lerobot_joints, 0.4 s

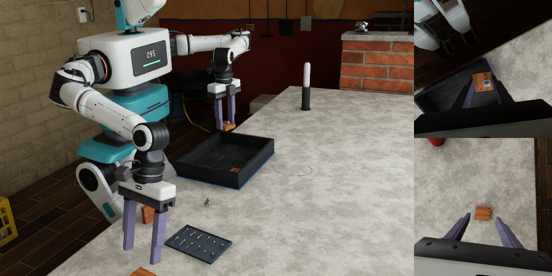R joints 99 52 -120 48 -85 78 93, 533 -598 78, -4 -25 -97, -99 13 1, 74. L joints 90 40 -91 121 -91 89 62, 368 132 102, 0 0 -100, 32 95 0, 51. Torso joints 303. Base. Camera 1050 -1151 637, -48 80 -38, 87 49 -5
{"right_j1.pos": 98.9, "right_j2.pos": 51.9, "right_j3.pos": -120.3, "right_j4.pos": 47.7, "right_j5.pos": -84.9, "right_j6.pos": 77.6, "right_j7.pos": 93.1, "right_grip.pos": 58, "left_j1.pos": 89.8, "left_j2.pos": 40.0, "left_j3.pos": -91.2, "left_j4.pos": 120.8, "left_j5.pos": -90.6, "left_j6.pos": 88.8, "left_j7.pos": 62.2, "left_grip.pos": 40, "t1.pos": 303.5, "forward.pos": 0.0, "left.pos": 0.0, "turn_left.pos": 0.0}

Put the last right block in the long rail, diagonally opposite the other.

{"right_j1.pos": 95.6, "right_j2.pos": 51.0, "right_j3.pos": -120.0, "right_j4.pos": 45.6, "right_j5.pos": -84.7, "right_j6.pos": 74.7, "right_j7.pos": 92.7, "right_grip.pos": 58, "left_j1.pos": 86.4, "left_j2.pos": 34.5, "left_j3.pos": -92.9, "left_j4.pos": 119.1, "left_j5.pos": -94.8, "left_j6.pos": 86.6, "left_j7.pos": 82.9, "left_grip.pos": 31, "t1.pos": 304.1, "forward.pos": 0.0, "left.pos": -0.1, "turn_left.pos": 0.0}
